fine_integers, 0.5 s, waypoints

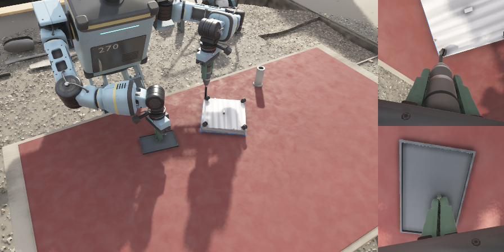R 552 -10 15, 0 0 -100, -98 -18 0, 2. L 438 280 164, 1 -1 -100, 43 -90 1, 36. Base. Camera 1362 -310 909, -63 34 -70, 47 88 1
55217,-974,1516,-24128,20044,-5,168,43807,27993,16442,30556,6962,156,3644,0,0,0

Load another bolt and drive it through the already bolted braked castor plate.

55253,-950,1444,-24125,20047,10,2,43760,28005,16787,30371,7891,112,70,13,8,0
